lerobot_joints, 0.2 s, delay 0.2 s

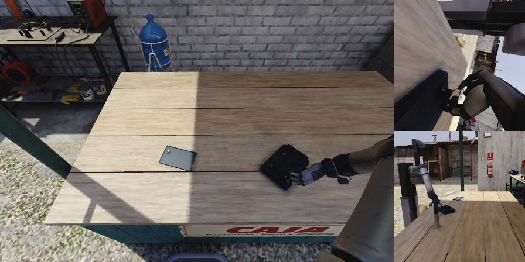R joints 112 43 -18 71 -141 83 -35, 419 -352 59, 55 46 -70, -64 77 0, 9, tips 15 24 91, 14 55 91, 5 36 62, -8 34 55. Torso joints 754. Base. Head 0 50. Camera 128 -3 662, 64 0 -77, 0 -100 0
{"j1.pos": 112.1, "j2.pos": 43.2, "j3.pos": -17.5, "j4.pos": 70.9, "j5.pos": -140.6, "j6.pos": 83.2, "j7.pos": -35.3, "grip.pos": 11, "thumb_x.pos": 14.9, "thumb_y.pos": 24.0, "thumb_z.pos": 90.8, "index_x.pos": 14.5, "index_y.pos": 55.2, "index_z.pos": 91.4, "middle_x.pos": 5.1, "middle_y.pos": 36.4, "middle_z.pos": 62.3, "ring_x.pos": -8.1, "ring_y.pos": 33.5, "ring_z.pos": 55.2, "t1.pos": 753.9, "forward.pos": 0.0, "left.pos": 0.0, "turn_left.pos": 0.0, "pan.pos": 0.0, "tilt.pos": 49.9}

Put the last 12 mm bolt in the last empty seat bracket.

{"j1.pos": 128.4, "j2.pos": 32.7, "j3.pos": -21.2, "j4.pos": 91.9, "j5.pos": -133.3, "j6.pos": 69.8, "j7.pos": -22.8, "grip.pos": 11, "thumb_x.pos": 14.8, "thumb_y.pos": 23.4, "thumb_z.pos": 89.9, "index_x.pos": 14.4, "index_y.pos": 54.9, "index_z.pos": 91.4, "middle_x.pos": 5.5, "middle_y.pos": 36.6, "middle_z.pos": 62.5, "ring_x.pos": -8.2, "ring_y.pos": 33.4, "ring_z.pos": 54.5, "t1.pos": 755.0, "forward.pos": 0.0, "left.pos": -0.2, "turn_left.pos": 0.0, "pan.pos": 0.0, "tilt.pos": 49.9}
